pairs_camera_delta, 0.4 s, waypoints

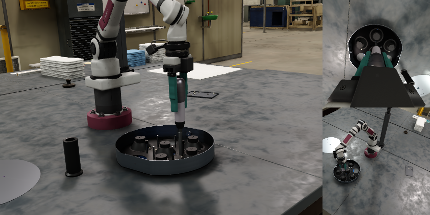R 49 -6 1022, 4 96 27, -60 24 -76, 35. Camera 435, -5 -96 -27

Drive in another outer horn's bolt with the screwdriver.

position x=-2 y=+2 z=-1 rotation rx=-0.1 ry=-0.1 rz=+0.3 grip=-35
